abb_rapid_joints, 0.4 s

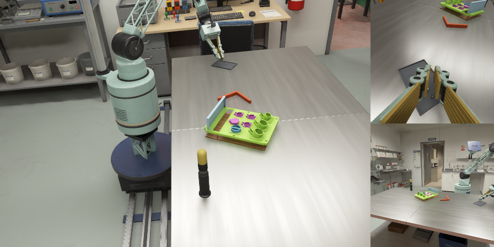R joints 10 45 118 -53 63 -16, 522 -331 824, -51 -63 -59, -77 63 -1, 10. Torso joints 6. Base. Camera -1257 -1310 1708, 66 49 -57, 55 -83 -9
MoveAbsJ [10.1,45.3,117.9,-52.8,63.2,-15.6], vmax, fine, tool0;
g_MoveTo 10.2;
Set_torso [6.4];
Set_base [0.0,0.0,0.0];

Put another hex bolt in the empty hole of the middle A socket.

MoveAbsJ [8.3,48.0,116.3,-53.3,63.8,-15.2], vmax, fine, tool0;
Set_base [-0.2,-0.1,0.0];
